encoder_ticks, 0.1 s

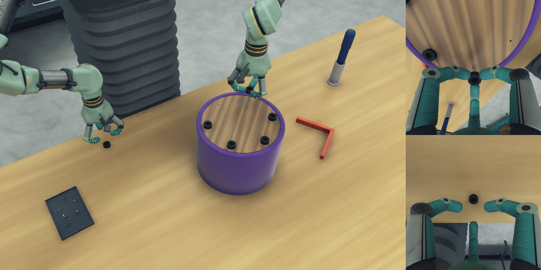R joints 75 41 -131 126 -155 71 23, 292 -208 56, 0 0 -100, -50 -86 0, 43, tips 0 -30 133, 26 15 133, -25 15 133. L joints 82 38 -93 98 -128 100 -91, 509 196 226, 0 0 -100, -50 -86 0, 20, tips 0 20 132, 15 -6 132, -16 -6 131. Torso joints 481. Base. Camera 1130 -340 973, -56 34 -76, 51 86 0
2896,2512,561,3485,288,2855,2310,43,0,-30,133,26,15,133,-25,15,133,2984,2485,987,3162,593,3182,1015,20,0,20,132,15,-6,132,-16,-6,131,481,0,0,2048

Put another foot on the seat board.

2896,2512,561,3484,289,2854,2310,44,0,-30,133,25,15,133,-25,15,132,2978,2484,985,3158,590,3177,1015,5,0,17,130,11,-3,129,-13,-3,129,481,0,0,2048
